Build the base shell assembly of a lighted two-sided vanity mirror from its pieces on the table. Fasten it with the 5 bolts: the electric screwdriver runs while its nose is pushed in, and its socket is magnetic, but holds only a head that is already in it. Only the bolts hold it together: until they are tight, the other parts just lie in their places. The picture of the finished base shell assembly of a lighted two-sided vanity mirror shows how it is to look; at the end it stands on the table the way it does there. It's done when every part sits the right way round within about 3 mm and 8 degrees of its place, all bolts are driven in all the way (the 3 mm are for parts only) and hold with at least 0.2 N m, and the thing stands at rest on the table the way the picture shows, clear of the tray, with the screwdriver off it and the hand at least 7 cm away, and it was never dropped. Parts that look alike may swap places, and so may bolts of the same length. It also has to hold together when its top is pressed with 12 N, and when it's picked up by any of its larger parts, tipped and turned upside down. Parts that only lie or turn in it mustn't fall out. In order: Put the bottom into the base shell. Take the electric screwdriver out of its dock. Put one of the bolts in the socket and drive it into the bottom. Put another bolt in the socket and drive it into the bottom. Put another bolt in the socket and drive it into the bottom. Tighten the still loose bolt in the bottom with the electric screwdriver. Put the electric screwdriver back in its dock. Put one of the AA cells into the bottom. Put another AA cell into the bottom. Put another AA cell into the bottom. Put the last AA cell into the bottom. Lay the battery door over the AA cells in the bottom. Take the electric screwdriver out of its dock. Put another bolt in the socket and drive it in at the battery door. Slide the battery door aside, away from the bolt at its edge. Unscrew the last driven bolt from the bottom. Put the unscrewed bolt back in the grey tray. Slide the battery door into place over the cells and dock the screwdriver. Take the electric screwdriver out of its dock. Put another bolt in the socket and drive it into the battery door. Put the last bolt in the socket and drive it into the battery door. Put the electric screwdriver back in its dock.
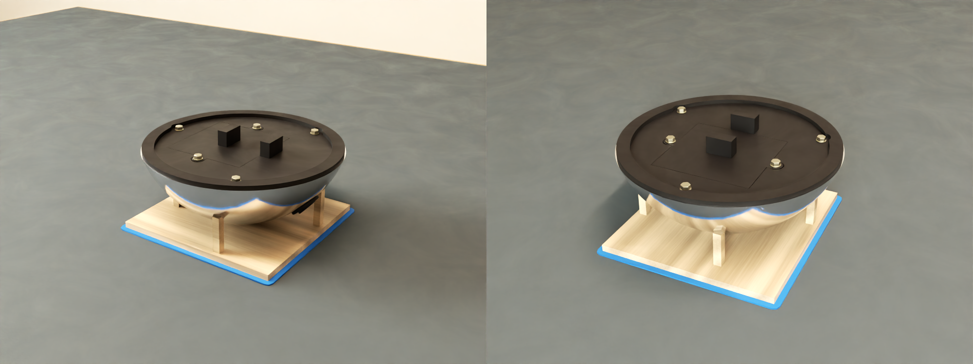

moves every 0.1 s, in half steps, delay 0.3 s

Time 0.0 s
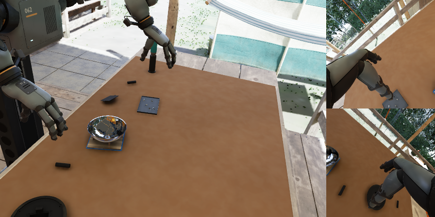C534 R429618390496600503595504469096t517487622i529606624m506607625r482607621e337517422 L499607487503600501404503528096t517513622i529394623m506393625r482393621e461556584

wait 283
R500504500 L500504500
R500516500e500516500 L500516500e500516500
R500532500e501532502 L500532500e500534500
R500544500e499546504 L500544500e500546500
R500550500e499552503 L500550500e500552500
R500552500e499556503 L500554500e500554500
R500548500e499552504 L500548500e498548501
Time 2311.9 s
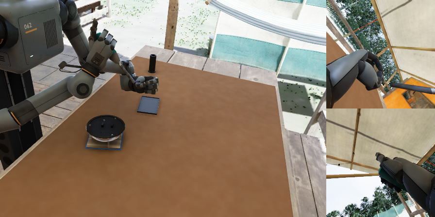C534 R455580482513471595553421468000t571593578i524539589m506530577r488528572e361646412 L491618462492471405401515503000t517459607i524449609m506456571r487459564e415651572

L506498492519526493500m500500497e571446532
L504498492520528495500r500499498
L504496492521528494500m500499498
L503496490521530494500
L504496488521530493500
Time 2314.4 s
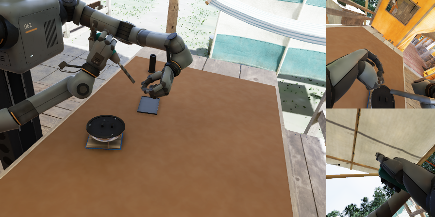C534 R455580482514471595553421468000t571593578i524539589m506530577r488528572e361646412 L489617451413543474464484592000t517459607i524449609m506455565r487458558e465602551

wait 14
L494504508500502500500
L490510520
L489514527e498508535
L487514530
L486510526
L486504520
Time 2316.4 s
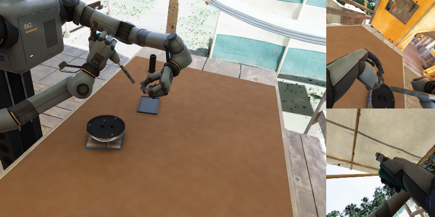C534 R455580482513471595553421468000t571593578i524539589m506530577r488528572e361646412 L488618453413543475465484592000t517459607i524449609m506455565r487458558e465603553

L486500515
L488500515
L491500512
L498498505
hold
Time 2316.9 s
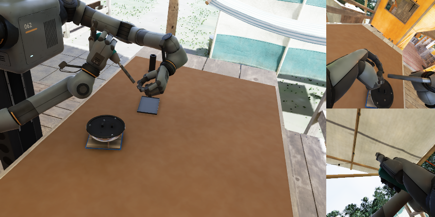C534 R455580482513471595553421468000t571593578i524539589m506530577r488528572e361646412 L485621459413543474465484592000t517459607i524449609m506455565r487458558e464605561

hold
hold
hold
hold
hold
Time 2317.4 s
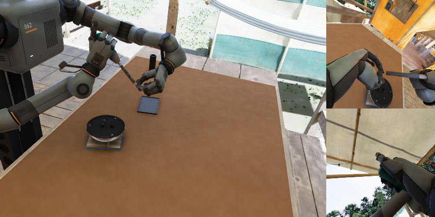C534 R455580482513471595553421468000t571593578i524539589m506530577r488528572e361646412 L484621461413543475465484592000t517459607i524449609m506455565r487458558e464605563

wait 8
L498498501501502502500
L496498501500502506500
L494498500501502508500
L494498500501502508500
L496496499
L496496501501500502500
hold
